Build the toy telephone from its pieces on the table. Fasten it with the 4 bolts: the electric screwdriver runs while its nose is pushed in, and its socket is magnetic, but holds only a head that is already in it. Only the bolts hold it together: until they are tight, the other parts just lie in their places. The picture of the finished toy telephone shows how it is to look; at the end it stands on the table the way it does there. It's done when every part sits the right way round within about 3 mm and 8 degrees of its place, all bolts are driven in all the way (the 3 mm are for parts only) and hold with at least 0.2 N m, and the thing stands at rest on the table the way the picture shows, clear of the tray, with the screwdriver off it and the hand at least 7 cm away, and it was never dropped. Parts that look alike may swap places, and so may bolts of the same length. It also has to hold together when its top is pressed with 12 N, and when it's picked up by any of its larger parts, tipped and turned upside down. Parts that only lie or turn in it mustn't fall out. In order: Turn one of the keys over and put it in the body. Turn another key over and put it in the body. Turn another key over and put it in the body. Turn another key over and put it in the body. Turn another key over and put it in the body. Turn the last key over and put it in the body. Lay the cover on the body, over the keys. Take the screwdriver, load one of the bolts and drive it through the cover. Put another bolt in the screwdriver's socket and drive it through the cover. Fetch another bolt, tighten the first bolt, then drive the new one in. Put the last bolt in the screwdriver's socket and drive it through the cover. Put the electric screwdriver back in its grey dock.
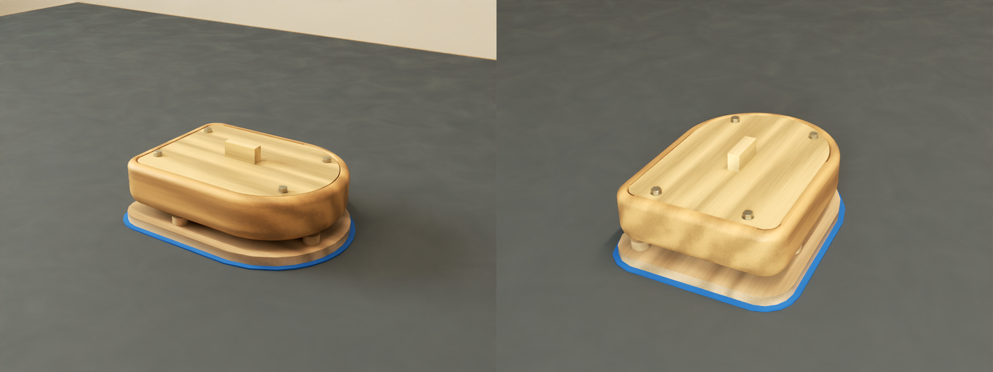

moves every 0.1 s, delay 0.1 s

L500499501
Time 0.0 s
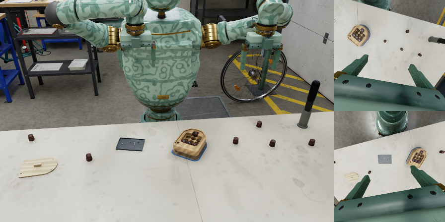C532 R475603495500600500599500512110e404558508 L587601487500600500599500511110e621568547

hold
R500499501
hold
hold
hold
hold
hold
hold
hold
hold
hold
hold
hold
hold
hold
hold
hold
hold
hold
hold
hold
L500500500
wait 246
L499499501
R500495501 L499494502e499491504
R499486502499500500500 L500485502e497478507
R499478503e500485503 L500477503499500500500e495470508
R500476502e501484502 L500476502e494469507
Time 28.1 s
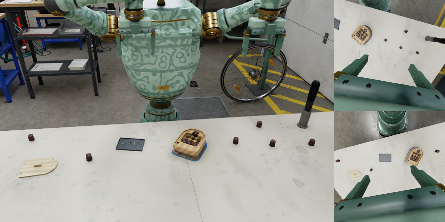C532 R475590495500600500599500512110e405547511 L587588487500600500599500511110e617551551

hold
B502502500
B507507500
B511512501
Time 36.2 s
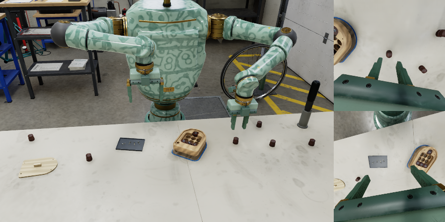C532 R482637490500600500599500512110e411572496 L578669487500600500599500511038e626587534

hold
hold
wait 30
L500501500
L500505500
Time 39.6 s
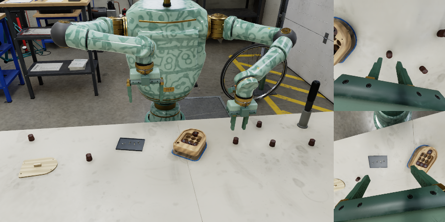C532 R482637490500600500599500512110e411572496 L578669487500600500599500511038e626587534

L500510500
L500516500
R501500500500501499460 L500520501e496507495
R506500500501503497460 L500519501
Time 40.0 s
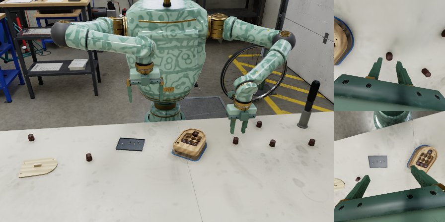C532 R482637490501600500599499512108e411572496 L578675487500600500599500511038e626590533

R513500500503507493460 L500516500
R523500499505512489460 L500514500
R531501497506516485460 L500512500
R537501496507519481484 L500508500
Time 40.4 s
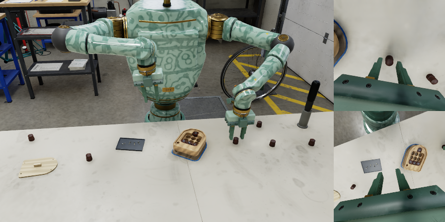C532 R490637489514599505599487497025e411576495 L578682487500600500599500511038e624593532

R541500496508521479500 L500504500500500500478
R542500496509521479500
R543499496511521479500 L500500501
R543498496514520478500
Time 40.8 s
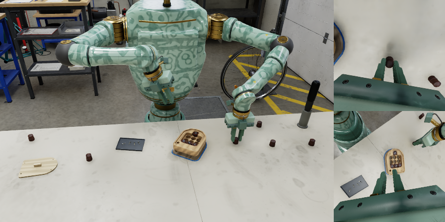C532 R508637487544589508585461464018e412589494 L578684487500600500599500511020e624595531

R542497496516519478500
R542498495517518479500 L500500501500500500493
R543499495518516479500 L500499501500500500504
R542499495519515479500 L500496500
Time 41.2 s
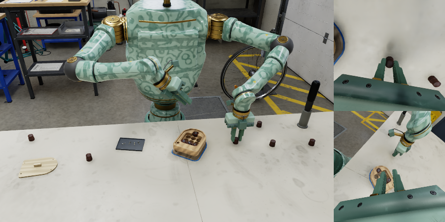C532 R527637485572568512556453432018e416605494 L578684487500600500599500511020e624595531

R541498495520514479500 L500490500
R541497496521512480500 L499484500500500502500
R542496496523509480500 L498479500499500506500
R541496495524508480500 L498476499499500512500
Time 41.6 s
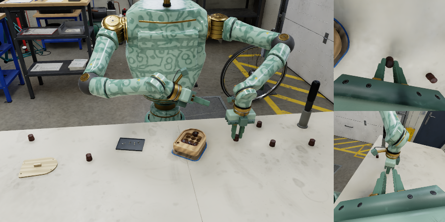C532 R545636483591539514529466410018e426622498 L578679487498600500599503511020e625593533

R538496495523507481500 L497474498498500518500
R532497496520506483500 L496474498498500524500
R526498497516505486500 L496475498497500528500
R518498498511504490500 L496474497497500530500
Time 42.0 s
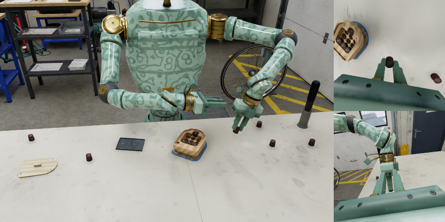C532 R561635481599509514515492401018e442637506 L577668486468595497594533511020e631591543

R511499500507503494500 L496473496497500531500
L496472496496500531500
L497474497496500528500
R500499500500500499500 L499480498497500521500
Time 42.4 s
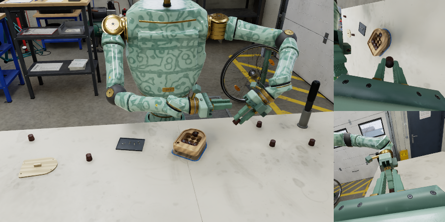C532 R565634480599501511511500401018e449642511 L575656484429570492570571508020e636595553

L499486498498500516500
L498488498499500514500e499514504
L498487499499500513500e497527507
L499487499499500513500e494537510
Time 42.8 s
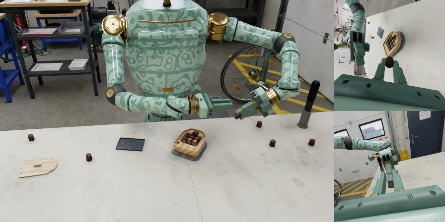C532 R565634480599500511511500401018e449642511 L575649483414551490550586505020e636599556

L499486499498500514500e490542509
L500486499498500514500e487543508
L500487499499500514500e483543505
L499485499499500516500e476547502
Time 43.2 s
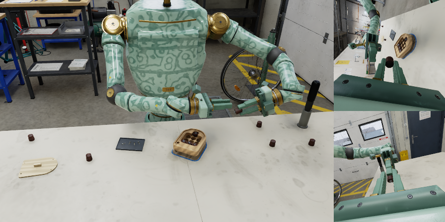C532 R565634480599500511511500401018e449642511 L575643482406532489532595503020e632616560

L499481499498501519500e463555497
L500481499498501519500e453555491
L500487499499500514500e456541488
L499493499500500509500e468525490
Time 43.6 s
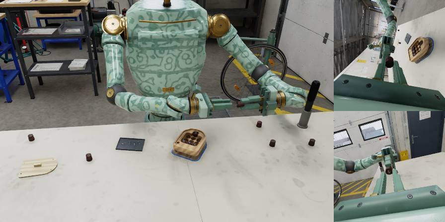C532 R565634480599500511511500401018e449642511 L576635482401506488506600500020e618638559

L498497500
hold
hold
L499499500
hold
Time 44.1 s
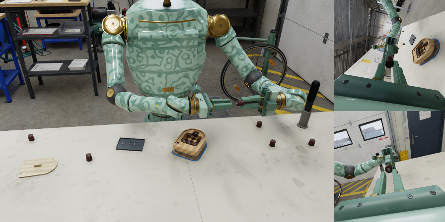C532 R565634480599500511511500401018e449642511 L575634482401500488500600500020e610644557

hold
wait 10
R503499501
R508499502
R513500503
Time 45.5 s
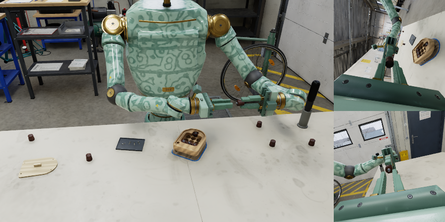C532 R566634480599500511511500401018e449642511 L575634482401500488500600500020e610644557

R515499504
R512499503
R507499501499500500488
R503500500
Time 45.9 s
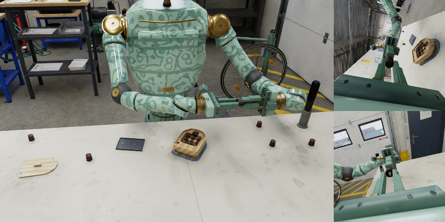C532 R572634482599500511511500401018e455641511 L575634482401500488500600500020e610644557

hold
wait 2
R501499501500500500497
L499499501500500500514
L499499501499500500512
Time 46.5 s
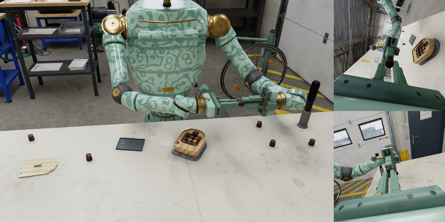C532 R572634481599500511511500401007e455641511 L576634482401500488500600500020e610644557

hold
R499500500 L503499501e490506495
R499500500500500501500 L507500502500500499506e482510491
R497502501500500504500 L511504505501500495500e491505495
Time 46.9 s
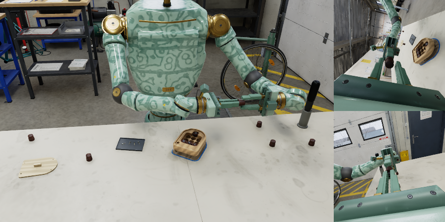C532 R572634482599500511511500401007e455641511 L576634482401500488500600499032e608645556

R495504501499500508500 L515509509502500491500
R490509500498500514500 L520514515502500484500
R485513499498500520500 L522519521502501477500
R480518499497500526500 L521523524503501471500
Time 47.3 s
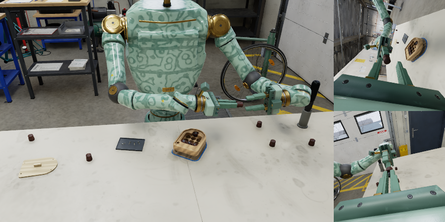C532 R570637482599513511511500401007e451636506 L583638486402515488515599502038e610645558

R476522499497499531500 L521525525504500468500
R474522498497500533500 L522526526504500468500
R474521498496500533500 L522526526504500468500
R473521498496500533500 L523526526504501467500
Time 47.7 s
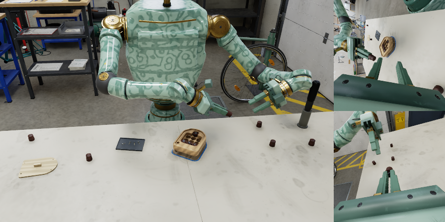C532 R560646481583554509511500401007e444618494 L592649497419558490558581507038e619639569

R472520499497500533500 L523525527504501467500
R471519500497500533500 L524524527504501467500e505495522
R471519500497499533500 L524522527504500468500
R472518500497499532500 L522519524503500471500e506491520
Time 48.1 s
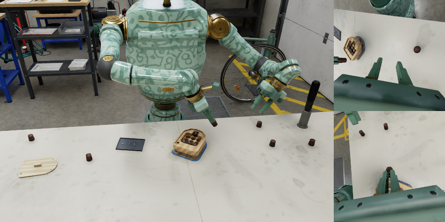C532 R548655480548588505511499401007e450600489 L603661509458591495590542510038e624635579

R475518500497500529500 L519516521503500475500
R481516500498500522500 L514511515502500482500
R486515501499499516500 L509506509502500488500
R492513501499499509500 L505503505501501494500
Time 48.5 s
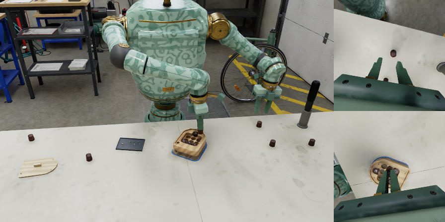C532 R537663479508600500511499401007e463590491 L611668518495600499599505511038e625633587

R498510501
R500505502500500501500 L500500501500500500500
L499499500
R500500500
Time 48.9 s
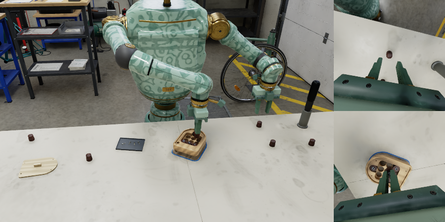C532 R535668479500600499512499401007e467591492 L613669519500600500599500511038e625633588

hold
hold
hold
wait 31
R500502500 L500503500
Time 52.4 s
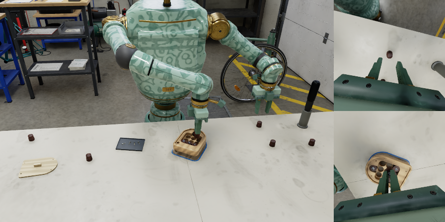C532 R535668479500600499512499401007e467591492 L613669519500600500599500511038e625632587

R500506500 L500507500
R499510500 L500513500
R499512500 L499519500
R500513501 L499521500e482520502
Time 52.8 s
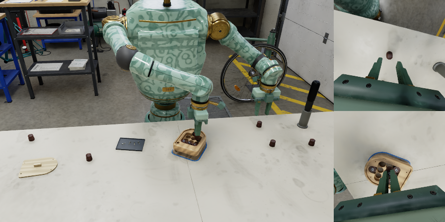C532 R534670479500600499512500401007e467593492 L613672519500600500599500511038e623635588

R501512501 L499520500
R501510501 L499516500
R500509501 L499513501e487512501
R500507500 L500510501
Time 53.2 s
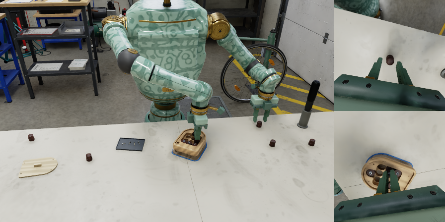C532 R535676479500600500512500401007e468596493 L612681518500600500599500511038e616643589

R500505501500500500506 L500506500500500500478
R500502501 L500503500
hold
hold
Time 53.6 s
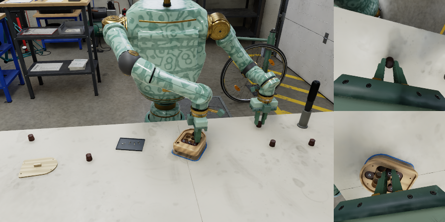C532 R535678479500600499512499401013e469598493 L612684518500600500599500510021e613645589

hold
L500500500500500500493
L499500500500500500504
R499497500
R500493500500500499505
R501488500501500496500e490499497 L500497500
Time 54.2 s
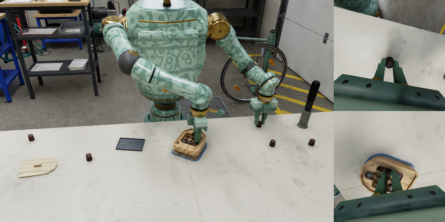C532 R535678479500600499512499401013e468598493 L613684518500600500599500510020e613645589

R503485500501500492500 L500494500
R506484501502500485500 L499488499500500501500
R510483502503500478500 L497483498500500503500
R513483501503500472500 L490480494499500509500e513490493
